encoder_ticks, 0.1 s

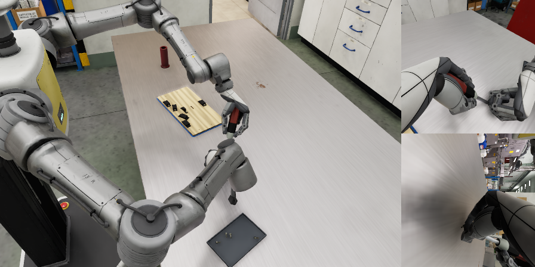R joints 51 66 -61 100 134 -49 -135, 615 -203 12, 53 53 -67, -70 71 1, 0, tips 19 46 121, 20 56 122, 7 48 70, -11 46 62. L joints 95 29 -97 88 93 -31 73, 661 -148 102, -41 -43 -81, -90 36 26, 19, tips 15 -30 134, 26 -66 135, 7 -66 135, -11 -47 60. Torso joints 612. Base. Camera 327 -848 794, 22 70 -67, 95 -30 0
2632,2802,1357,3181,3570,1490,510,0,19,46,121,20,56,122,7,48,70,-11,46,62,3131,2374,941,3050,3102,1692,2881,19,15,-30,134,26,-66,135,7,-66,135,-11,-47,60,612,0,0,2048

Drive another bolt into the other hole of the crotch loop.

2632,2801,1357,3180,3570,1490,509,0,19,49,120,20,53,121,7,48,70,-12,46,62,3132,2380,952,3047,3119,1682,2863,4,11,-61,122,23,-52,129,6,-55,130,-11,-47,60,612,0,0,2048
